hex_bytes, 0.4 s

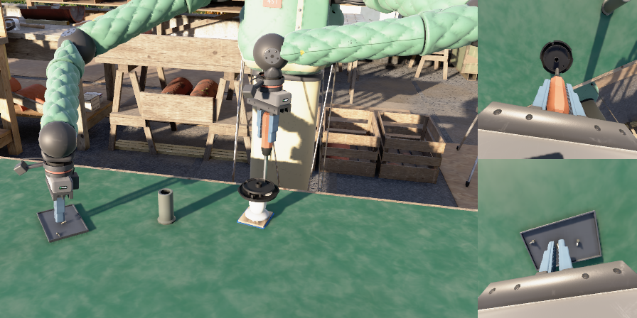R -441 639 1002, -10 99 -6, -48 0 87, 7. L 83 435 1082, 0 100 -1, -63 0 78, 29. Base. Camera 668, 1 42 91, 100 -3 0

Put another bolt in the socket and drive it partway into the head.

800800800800800800EC0802820801800800800FFF800800800
